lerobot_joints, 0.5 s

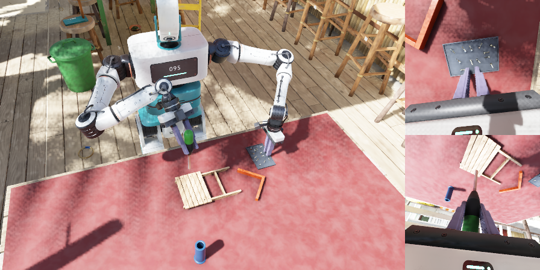R joints 81 28 -69 127 55 -97 70, 465 -29 287, 60 22 -77, -34 94 0, 35. L joints 55 75 -75 107 76 -75 125, 384 393 31, -1 0 -100, -100 -2 1, 14. Torso joints 365. Base. Camera 1231 -249 1186, -66 23 -72, 32 95 1
{"right_j1.pos": 81.0, "right_j2.pos": 27.8, "right_j3.pos": -69.1, "right_j4.pos": 126.6, "right_j5.pos": 54.8, "right_j6.pos": -96.6, "right_j7.pos": 69.7, "right_grip.pos": 27, "left_j1.pos": 54.9, "left_j2.pos": 74.9, "left_j3.pos": -75.3, "left_j4.pos": 107.4, "left_j5.pos": 75.7, "left_j6.pos": -74.7, "left_j7.pos": 124.5, "left_grip.pos": 11, "t1.pos": 365.3, "forward.pos": 0.0, "left.pos": 0.0, "turn_left.pos": 0.0}

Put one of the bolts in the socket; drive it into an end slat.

{"right_j1.pos": 81.0, "right_j2.pos": 27.8, "right_j3.pos": -69.0, "right_j4.pos": 126.7, "right_j5.pos": 54.9, "right_j6.pos": -96.8, "right_j7.pos": 69.7, "right_grip.pos": 0, "left_j1.pos": 54.1, "left_j2.pos": 73.9, "left_j3.pos": -75.7, "left_j4.pos": 107.9, "left_j5.pos": 74.3, "left_j6.pos": -73.7, "left_j7.pos": 124.4, "left_grip.pos": 9, "t1.pos": 365.4, "forward.pos": -0.2, "left.pos": 0.0, "turn_left.pos": 0.0}
